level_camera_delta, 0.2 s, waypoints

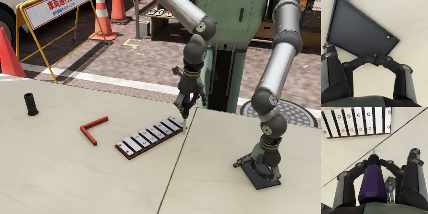R 101 627 938, -6 99 10, 76 -2 65, 21, tips 0 -22 144, 23 87 142, 0 17 145, -23 78 145. L 359 784 739, 5 100 4, 68 0 -73, 0, tips 0 9 128, 23 -93 138, 0 -5 130, -23 -93 137. Base. Camera 808, 0 56 83, 100 -1 0

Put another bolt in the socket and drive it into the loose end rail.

R500499500500500500485t500523490i500502498m500467482 L501492500500500500500t500496498i500503502m500506497r500507504 B500500500
